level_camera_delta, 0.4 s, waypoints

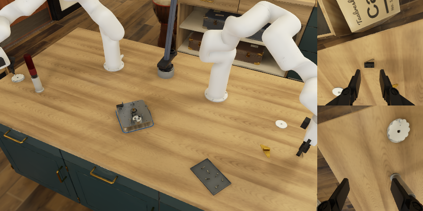R -804 848 1157, 0 100 0, 65 0 76, 85. L 629 903 743, -3 100 2, -66 0 -75, 42. Camera 1739, 0 68 74, 100 0 0

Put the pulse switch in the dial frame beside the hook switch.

R472517642501500500500
